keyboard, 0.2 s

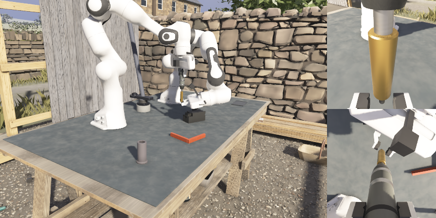R 110 181 1424, 2 100 1, 49 0 -87, 31. L 123 353 1425, -98 19 0, 0 -1 100, 24. Camera 490, 0 27 96, 100 -2 0

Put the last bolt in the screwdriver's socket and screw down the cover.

R> d1 r6 w1 x31 L> r1 s1
